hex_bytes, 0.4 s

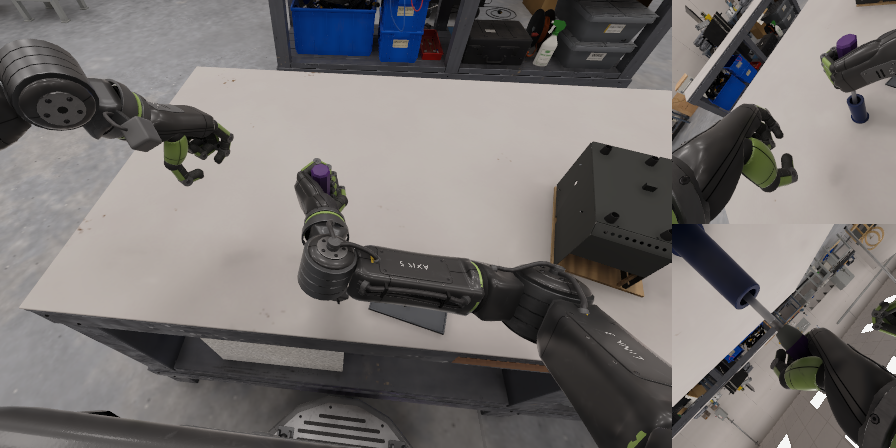R 13 398 406, 55 7 83, -82 24 52, 0, tips 34 64 103, 20 39 67, 5 38 68, -10 34 66, -23 35 65. L -205 356 377, 2 100 3, -58 4 -81, 14, tips 17 -27 106, 17 -68 108, 6 -44 74, -10 -40 66, -22 -39 59. Base. Head 6 53. Camera 600, 0 80 60, 100 0 0

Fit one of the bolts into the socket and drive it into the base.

5987647D0800800800FFF8008008008008008007FF80C7F780F7F97E27FF7F77F1800800800800800800DA2800800800800800800800800800800800800800800800800800800800800
